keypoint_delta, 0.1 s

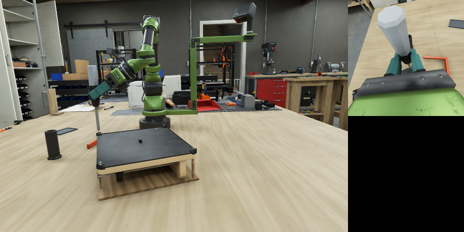R -276 71 755, -83 55 -6, -7 0 100, 28. Camera 301, -1 20 98, 100 3 0

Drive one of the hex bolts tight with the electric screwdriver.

R500501500498501528502501472
